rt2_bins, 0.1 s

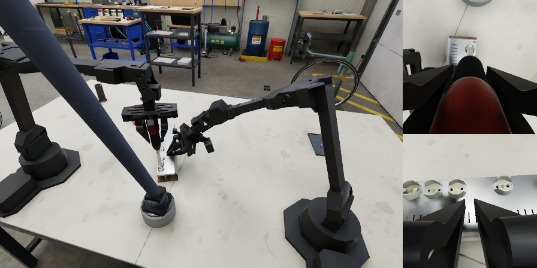R 208 44 52, -27 65 -71, 92 39 0, 9. L 128 48 183, -1 -2 -100, -39 92 -2, 34. Camera -310 -211 571, 77 20 -60, 26 -97 1

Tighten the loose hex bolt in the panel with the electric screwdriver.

0 128 128 128 128 128 128 219 128 128 128 128 128 128 164
